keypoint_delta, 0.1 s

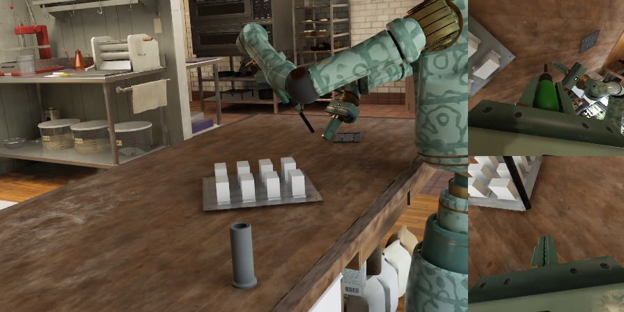R 275 392 1710, -60 74 -29, -44 0 90, 2. L 147 236 1624, 48 83 29, 56 -54 62, 34. Base. Camera 476, -2 25 97, 100 7 0

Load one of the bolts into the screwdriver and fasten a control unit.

R491504485495492495498492486 L506511510486515476523480518 B500500500
